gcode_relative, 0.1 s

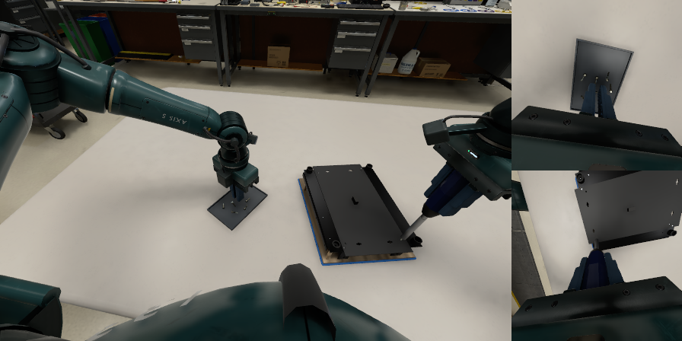R 383 -264 953, -1 0 -100, 97 25 -1, 29. L 454 124 796, 1 0 -100, -52 -85 0, 7. Base. Head 10 45. Camera 109 14 1247, 70 12 -71, 17 -98 0

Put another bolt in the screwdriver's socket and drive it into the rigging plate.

T1 G91 G1 X0.0 Y0.0 Z0.0 A0.0 B0.0 C0.0 S0.0
T2 G91 G1 X0.0 Y0.0 Z0.0 A0.0 B0.0 C0.0 S8.5
